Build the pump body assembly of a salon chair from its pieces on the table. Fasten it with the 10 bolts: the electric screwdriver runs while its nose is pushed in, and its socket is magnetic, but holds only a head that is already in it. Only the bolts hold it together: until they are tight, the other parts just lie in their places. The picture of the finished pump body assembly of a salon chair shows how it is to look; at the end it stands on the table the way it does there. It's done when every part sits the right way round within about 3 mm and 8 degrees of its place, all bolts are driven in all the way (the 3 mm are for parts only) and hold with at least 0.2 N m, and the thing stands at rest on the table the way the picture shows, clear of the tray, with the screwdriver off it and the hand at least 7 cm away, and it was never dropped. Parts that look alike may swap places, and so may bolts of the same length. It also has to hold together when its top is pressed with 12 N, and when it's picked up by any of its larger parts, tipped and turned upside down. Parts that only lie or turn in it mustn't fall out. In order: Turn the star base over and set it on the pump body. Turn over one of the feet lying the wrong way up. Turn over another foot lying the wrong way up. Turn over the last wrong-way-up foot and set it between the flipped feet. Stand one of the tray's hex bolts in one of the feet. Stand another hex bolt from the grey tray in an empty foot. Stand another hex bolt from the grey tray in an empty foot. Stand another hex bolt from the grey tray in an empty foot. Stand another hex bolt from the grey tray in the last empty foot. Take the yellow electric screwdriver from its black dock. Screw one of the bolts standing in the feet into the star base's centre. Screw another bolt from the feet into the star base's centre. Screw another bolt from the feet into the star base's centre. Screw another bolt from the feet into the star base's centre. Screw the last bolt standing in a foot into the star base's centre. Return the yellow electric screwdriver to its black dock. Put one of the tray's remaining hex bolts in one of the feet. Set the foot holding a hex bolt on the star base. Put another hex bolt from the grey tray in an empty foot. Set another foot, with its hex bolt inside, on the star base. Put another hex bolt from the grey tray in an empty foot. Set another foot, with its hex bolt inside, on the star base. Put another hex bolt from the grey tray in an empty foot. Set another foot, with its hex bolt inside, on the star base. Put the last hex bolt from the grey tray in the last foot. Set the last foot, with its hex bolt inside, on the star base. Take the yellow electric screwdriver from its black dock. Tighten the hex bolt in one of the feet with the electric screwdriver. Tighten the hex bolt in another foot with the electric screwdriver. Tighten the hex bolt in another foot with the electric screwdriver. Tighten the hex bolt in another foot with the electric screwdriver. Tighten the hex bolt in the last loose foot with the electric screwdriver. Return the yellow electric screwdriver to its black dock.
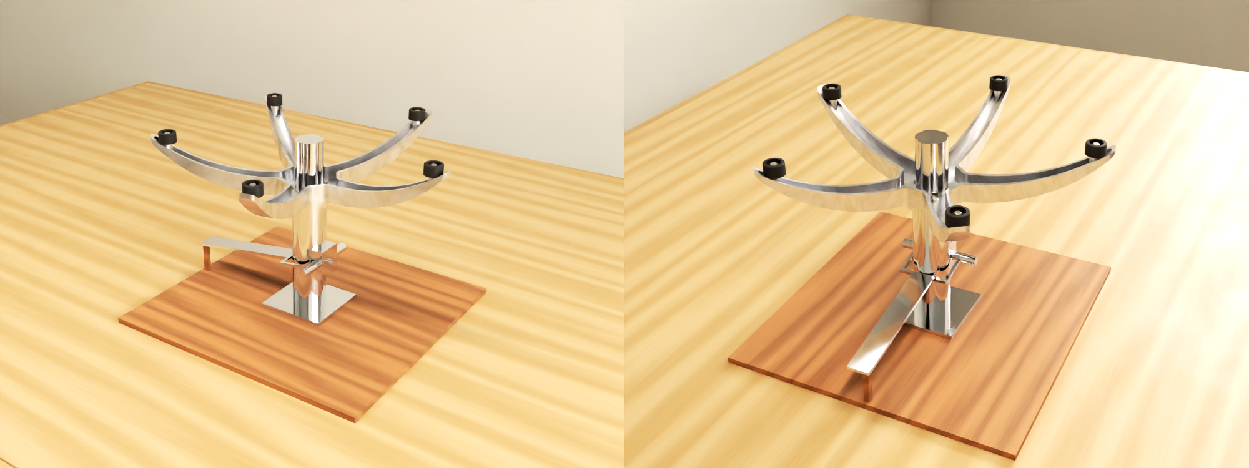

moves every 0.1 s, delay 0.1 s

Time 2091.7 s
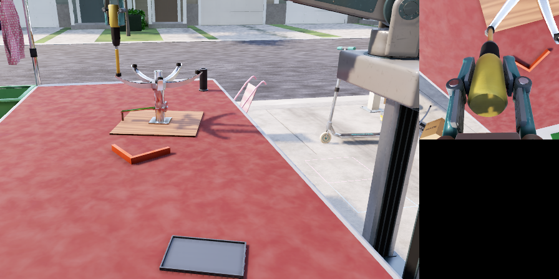C522 R424521572498600501595502468034e448470565

hold
hold
hold
R500504500
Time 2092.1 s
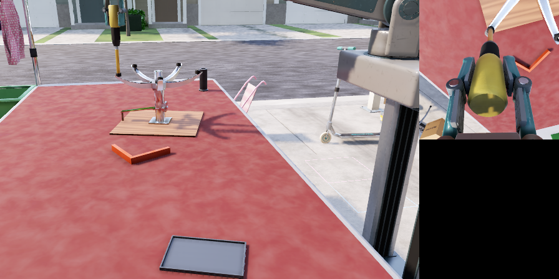C522 R424521571498600502595502468034e448471565

hold
hold
hold
hold
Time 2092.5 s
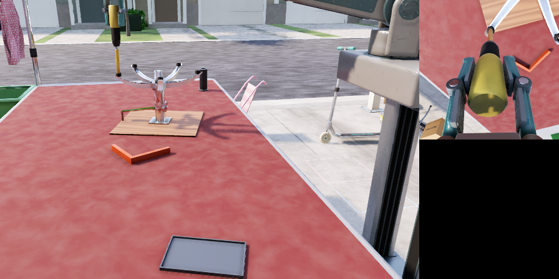C522 R424521572498600502595502468034e448471565

hold
R500504500
hold
hold
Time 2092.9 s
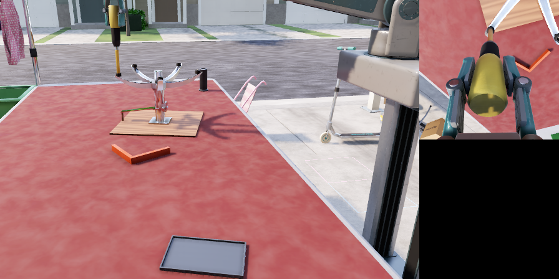C522 R424521572498600502595502468034e448471565

hold
hold
R499504500
hold
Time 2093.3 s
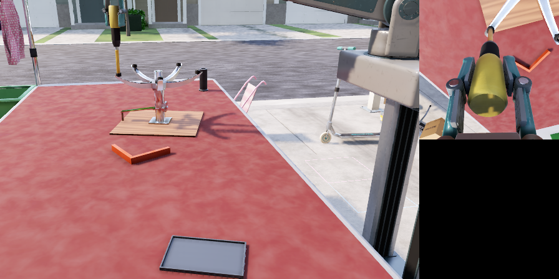C522 R424521572498600502595502468034e448471565

hold
hold
R500504500
hold
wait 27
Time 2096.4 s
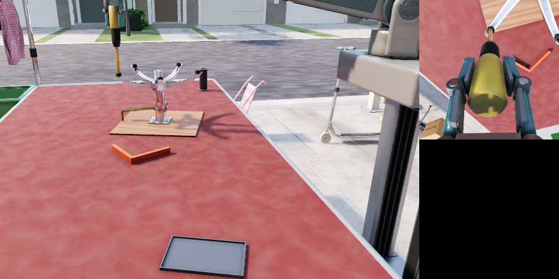C522 R424521572498600501595502468034e448471565

hold
hold
hold
hold
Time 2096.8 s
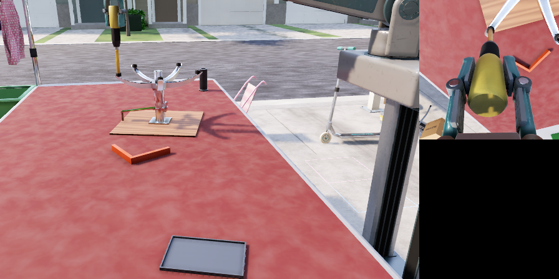C522 R424521572498600501595502468034e448471565

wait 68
R500503500
R500501499
R500498499
R500496499
R500492500
R500487500
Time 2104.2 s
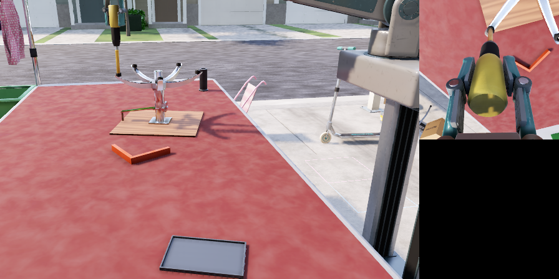C522 R424521571498600502595502467034e448471565

R505481498
R512478494500501500500
R524482488500504500500
R536485481500507500500
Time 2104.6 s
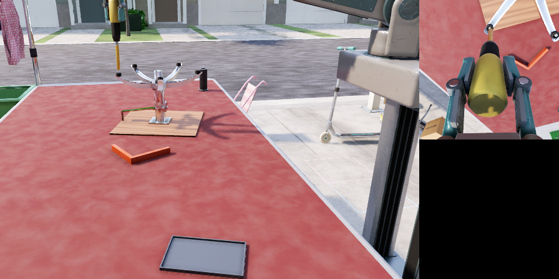C522 R426516571498600501594502467034e451465564

R548487474501511500500
R556488470501513500500
R557491469501515499500
R557493472500514499500
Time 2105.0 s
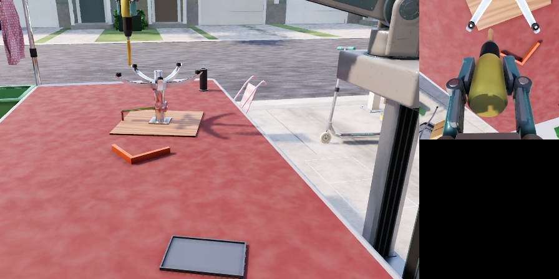C522 R438512564498600502591503458034e462463558

R553495475500512500500
R547498479500509500500
R537502483500507500500
R527506488
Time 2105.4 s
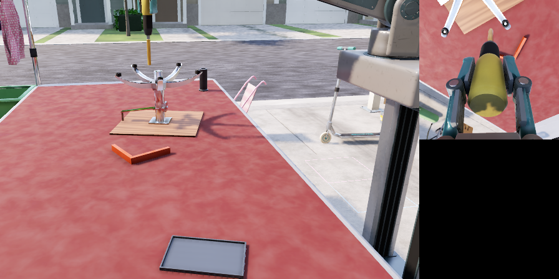C522 R457510555498600503584503445034e482463549

R516507493
hold
hold
hold
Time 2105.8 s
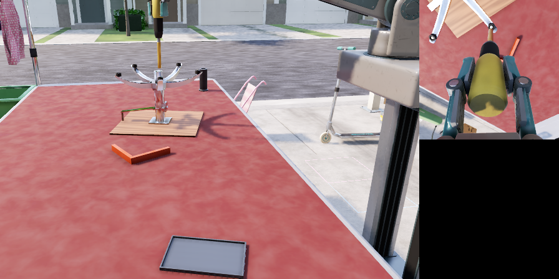C522 R462513553499600503582503443034e486464547

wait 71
R501501500
R501503500
R501507500
R500511500
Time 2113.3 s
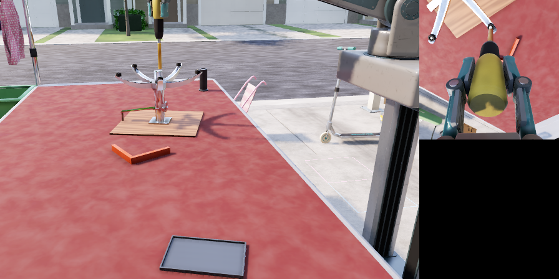C522 R463513553499600503582502443034e486465547

R500512500
R500511500
R500507500
R500504500
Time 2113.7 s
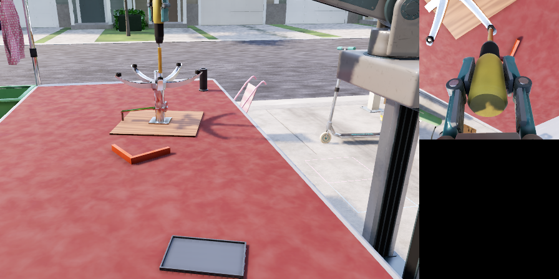C522 R463517553499600503582502443034e486468547

hold
hold
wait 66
R500501500
R500503500
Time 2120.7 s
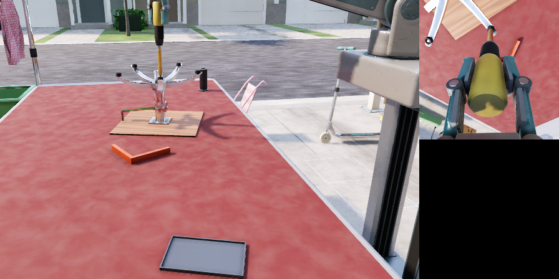C522 R463518553499600503582502443034e486469547

R500504500
R500503500500501500500
R501502500500507500500
R501502499500515500500
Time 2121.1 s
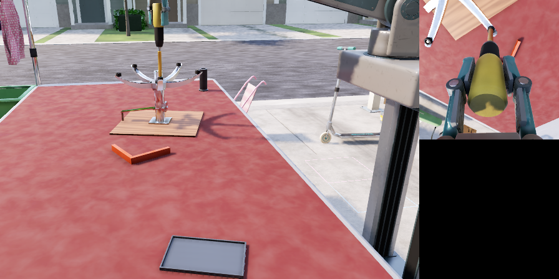C522 R462519553499600503582503443034e486470547

R501501498500522500500
R501500498499525500500
R502500497499526501500
R502500499498526501500
